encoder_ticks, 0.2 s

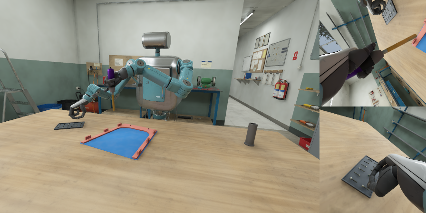R joints 32 25 -18 96 6 -75 66, 606 -301 30, 23 22 -95, 74 -67 2, 0, tips 18 41 106, 19 53 108, 6 45 63. L joints 72 15 -57 98 21 -60 -37, 659 2 271, 90 18 -40, -17 98 6, 0, tips 65 -96 79, 21 -34 81, 5 -30 67. Torso joints 250. Base. Camera 1193 523 353, -89 -39 -24, -41 91 4
2417,2335,1848,3135,2112,1189,2804,0,18,41,106,19,53,108,6,45,63,2862,2224,1405,3162,2282,1363,1624,0,65,-96,79,21,-34,81,5,-30,67,250,0,0,2048

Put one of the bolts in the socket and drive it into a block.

2395,2344,1886,3199,2154,1185,2810,0,18,45,104,20,49,105,6,44,63,2883,2202,1401,3190,2326,1351,1606,0,65,-95,80,21,-35,74,5,-33,59,250,0,0,2048
